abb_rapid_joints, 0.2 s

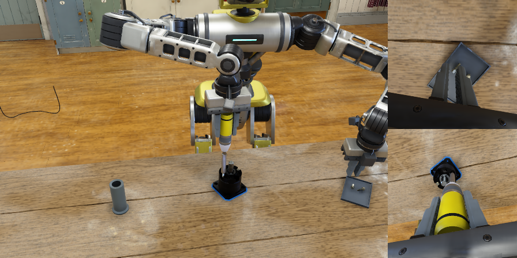R joints 112 30 -105 109 -72 81 67, 390 -83 987, -1 0 -100, 14 -99 0, 34. L joints 60 63 -73 103 -99 91 -146, 384 312 823, -18 -1 -98, 8 100 -3, 12. Torso joints 386. Base. Camera 1177 -194 1535, -82 3 -57, 3 100 0
T_ROB_R: MoveAbsJ [112.1,29.8,-105.0,108.5,-72.0,80.9,66.7], vmax, fine, tool0;
T_ROB_R: g_MoveTo 34.4;
T_ROB_L: MoveAbsJ [59.7,62.7,-72.7,102.7,-98.6,91.1,-146.4], vmax, fine, tool0;
T_ROB_L: g_MoveTo 11.9;
Set_torso [385.8];
Set_base [0.0,0.0,0.0];

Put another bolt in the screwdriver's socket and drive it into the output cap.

T_ROB_R: MoveAbsJ [112.2,29.8,-104.9,108.5,-71.9,81.0,66.6], vmax, fine, tool0;
T_ROB_R: g_MoveTo 24.4;
T_ROB_L: MoveAbsJ [59.7,61.4,-74.7,101.1,-101.7,92.0,-158.7], vmax, fine, tool0;
